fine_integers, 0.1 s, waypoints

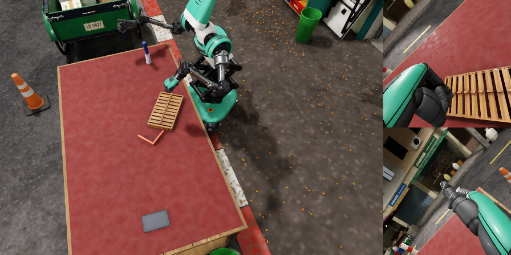R 607 -353 286, 64 76 4, 76 -64 3, 0, tips 64 96 80, 23 80 105, 5 84 111, -13 78 105, -32 68 91. L 540 349 232, 0 0 -100, -97 26 0, 0, tips 21 -44 81, 17 -48 125, 7 -43 74, -10 -40 66, -22 -39 59. Base. Camera 963 1507 1579, -25 -51 -83, -89 46 -2
60703,-35314,28581,-16624,-8065,-17521,0,6437,9572,7989,2342,8017,10467,492,8414,11082,-1306,7798,10530,-3180,6831,9104,53953,34925,23195,19077,-24918,12,0,2054,-4419,8050,1716,-4791,12457,670,-4318,7418,-1003,-4005,6602,-2214,-3910,5933,0,0,0

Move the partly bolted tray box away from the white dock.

60742,-35184,28604,-16617,-8036,-17502,0,6464,9602,8001,2290,7949,10509,492,8428,11086,-1304,7811,10534,-3183,6834,9100,54109,35012,23037,18997,-24988,-12,25,2053,-4428,8035,1704,-4861,12472,668,-4317,7427,-1005,-4004,6611,-2159,-3908,5959,-38,-4688,932
